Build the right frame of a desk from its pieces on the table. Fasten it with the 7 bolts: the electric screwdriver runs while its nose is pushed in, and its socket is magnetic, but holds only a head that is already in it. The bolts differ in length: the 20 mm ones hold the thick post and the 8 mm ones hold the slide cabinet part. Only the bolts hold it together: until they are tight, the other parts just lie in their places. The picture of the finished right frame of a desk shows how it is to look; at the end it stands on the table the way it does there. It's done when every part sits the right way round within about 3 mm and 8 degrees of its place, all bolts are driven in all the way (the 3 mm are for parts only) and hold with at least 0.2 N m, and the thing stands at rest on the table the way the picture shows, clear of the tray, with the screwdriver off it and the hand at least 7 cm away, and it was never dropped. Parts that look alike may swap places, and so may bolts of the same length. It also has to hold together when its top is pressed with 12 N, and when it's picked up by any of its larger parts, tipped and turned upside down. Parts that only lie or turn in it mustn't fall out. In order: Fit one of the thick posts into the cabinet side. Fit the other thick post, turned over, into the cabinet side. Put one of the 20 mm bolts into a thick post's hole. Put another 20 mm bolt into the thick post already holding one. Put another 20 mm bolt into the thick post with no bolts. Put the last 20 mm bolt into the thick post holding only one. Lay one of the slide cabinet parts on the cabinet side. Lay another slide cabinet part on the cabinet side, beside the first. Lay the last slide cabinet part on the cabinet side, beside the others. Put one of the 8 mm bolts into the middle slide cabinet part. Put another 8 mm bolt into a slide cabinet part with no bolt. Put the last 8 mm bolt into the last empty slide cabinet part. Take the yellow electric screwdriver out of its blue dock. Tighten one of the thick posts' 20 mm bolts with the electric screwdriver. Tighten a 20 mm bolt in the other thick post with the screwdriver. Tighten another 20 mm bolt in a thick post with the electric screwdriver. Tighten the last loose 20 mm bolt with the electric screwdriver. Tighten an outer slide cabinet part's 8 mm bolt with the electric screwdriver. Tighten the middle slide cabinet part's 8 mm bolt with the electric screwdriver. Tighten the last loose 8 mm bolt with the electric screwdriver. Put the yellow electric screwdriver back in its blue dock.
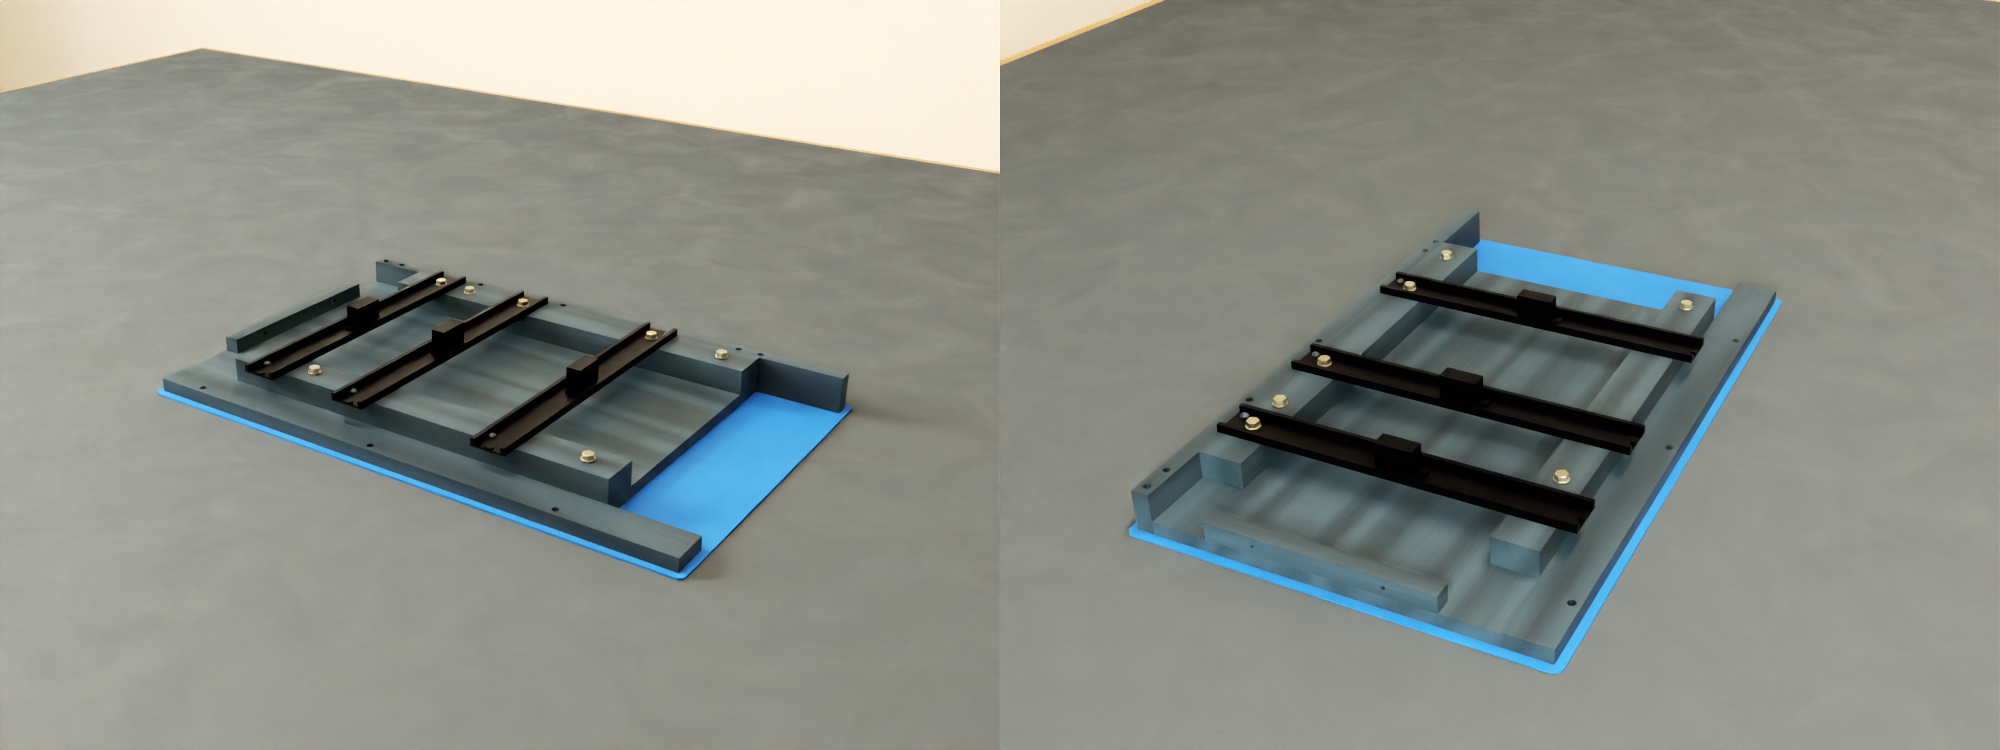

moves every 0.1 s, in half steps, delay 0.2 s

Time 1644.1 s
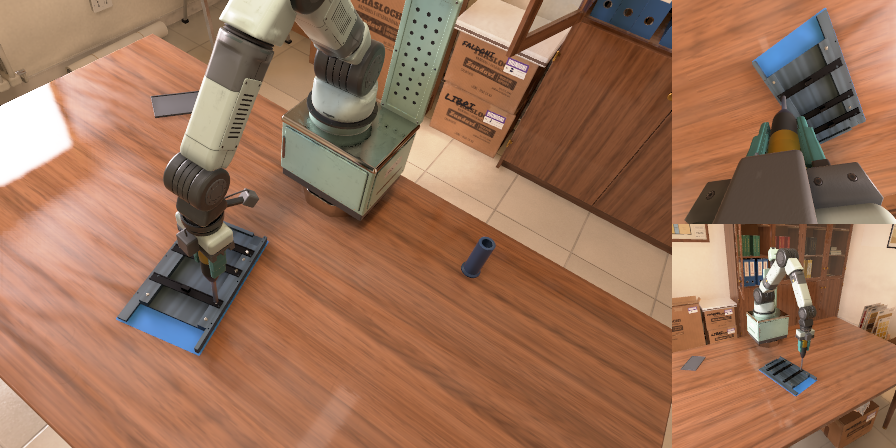C551 R464693373500600501426499567037e493573417

hold
hold
hold
R500502500
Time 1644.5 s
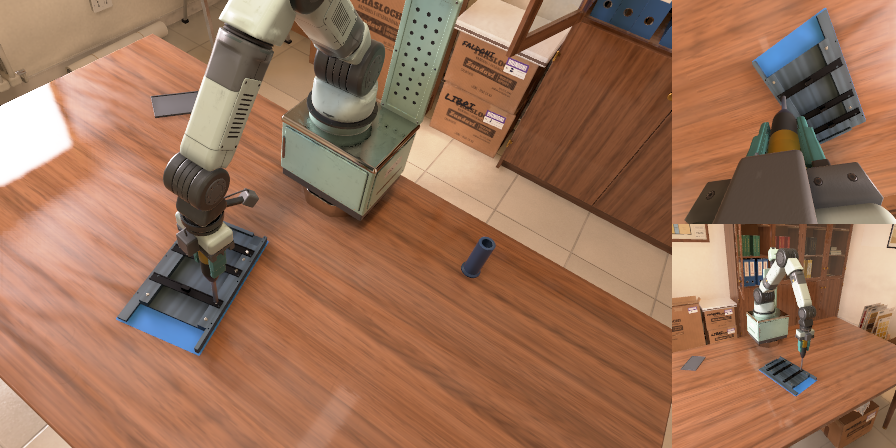C551 R464693373500600501426500567037e493573417

R500500500
R500496500
R500492500
R499488497
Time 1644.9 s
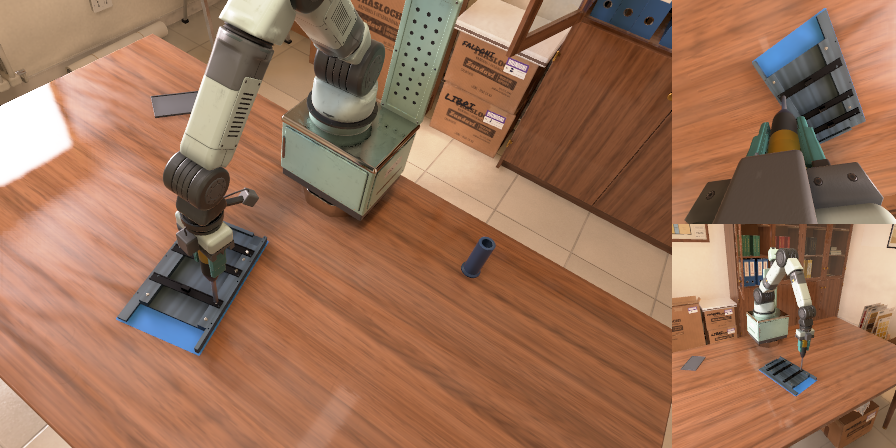C551 R464693373500600501426500567037e493572418

R494484493
R491484490
R491488490
R496494494
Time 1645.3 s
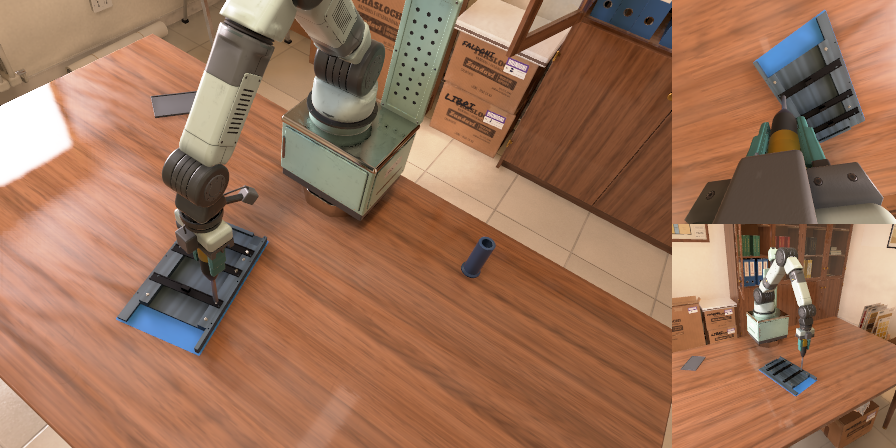C551 R463691372500600500426500567037e493572418

hold
hold
hold
hold
hold
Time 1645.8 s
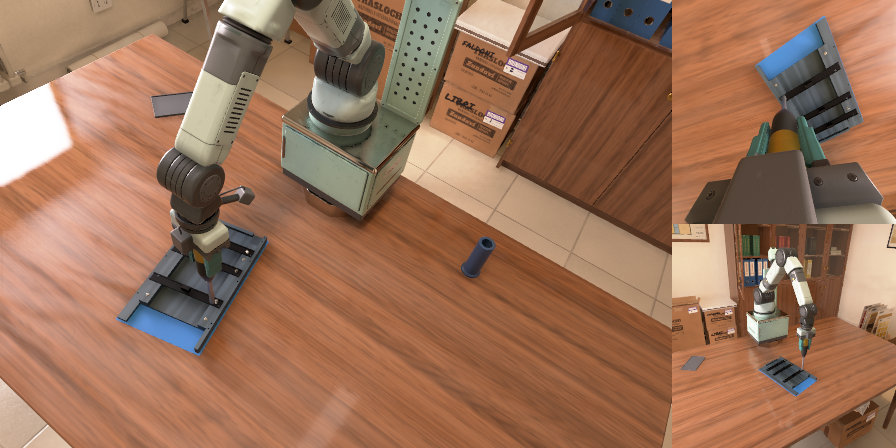C551 R463690371500600500426500567037e493572418

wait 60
R501498503
R503500508
R506502511
R508504512
R505504509
R503504503
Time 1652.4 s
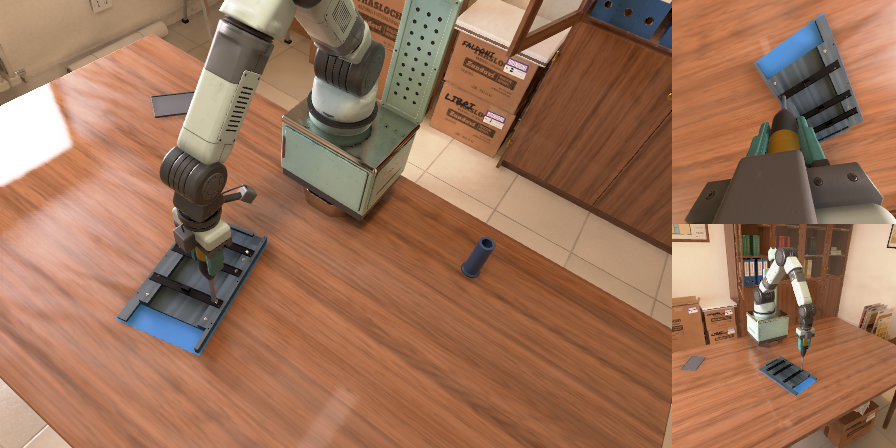C551 R464691373500600500426500567037e493571419

hold
hold
hold
hold
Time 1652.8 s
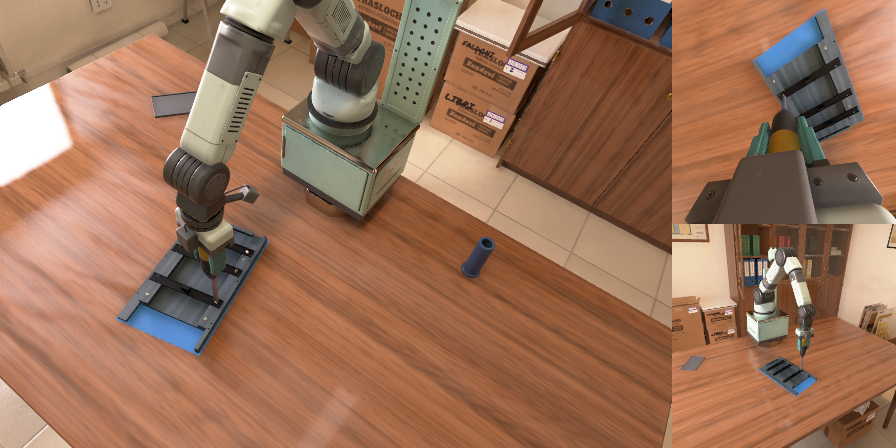C551 R464691374500600500426500567037e493571419

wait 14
R500500500
hold
hold
R500498500
R500500500
hold
R499500497
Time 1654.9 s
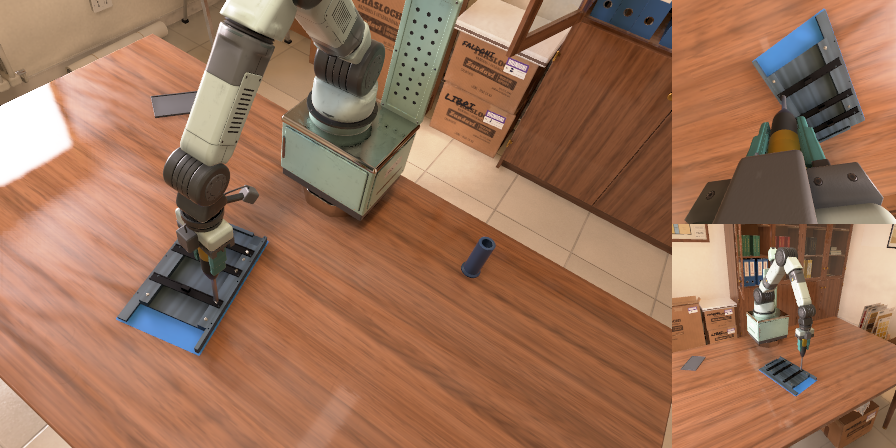C551 R464692374500600500426500567037e493572418

hold
R499500497
R500500496
hold
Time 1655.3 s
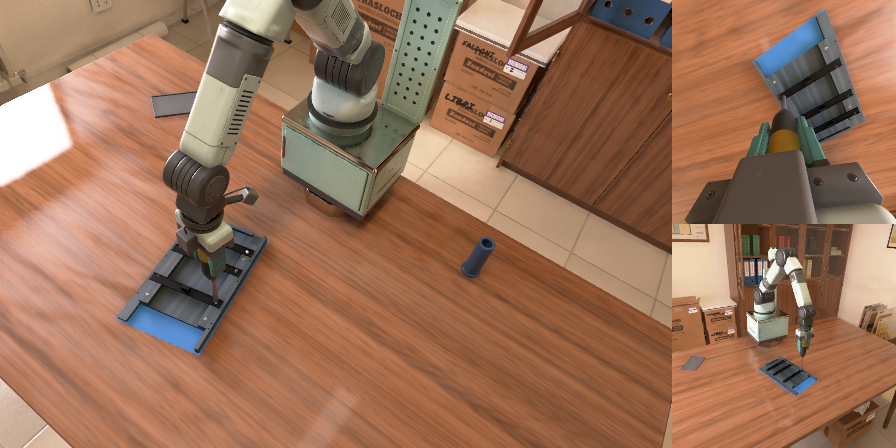C551 R464692373500600500426500567037e493572418

R500500496
R500500496
R501500494
hold
